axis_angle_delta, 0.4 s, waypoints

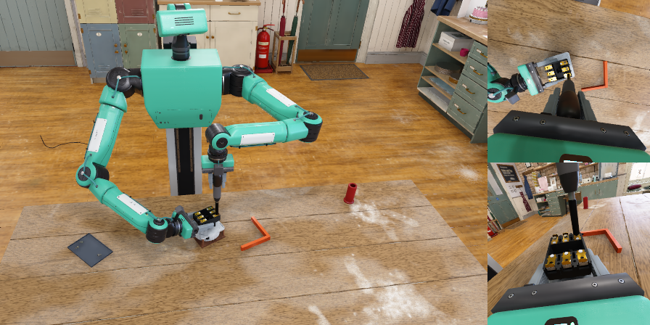R 522 57 83, -43 87 -26, 90 44 0, 66. L 526 101 261, -1 0 -100, 0 100 0, 34. Base. Camera 1636 -33 1166, -80 16 -58, 16 99 5

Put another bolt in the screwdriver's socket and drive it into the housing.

right position: 0.0 0.0 0.0; rotation: -0.86 -0.51 0.02 0.4; gripper: 5.6
left position: 0.0 0.1 -0.5; rotation: -0.04 -1.00 0.03 0.1; gripper: 2.5
base: 0.0 0.0 0.0
